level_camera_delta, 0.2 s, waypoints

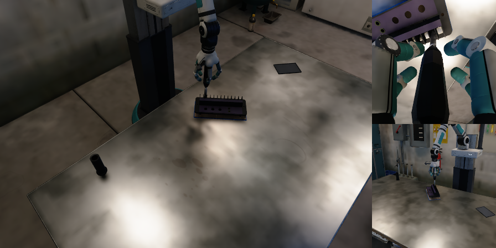R 91 771 960, 0 100 0, -18 0 98, 53, tips 0 -34 146, 33 -10 146, 20 29 146, -21 28 146, -33 -11 146. Base. Camera 973, -1 76 65, 100 1 0

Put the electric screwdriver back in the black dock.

R500500500500500500477t500513500i488504500m492489500r508490500l513504500 B500500500
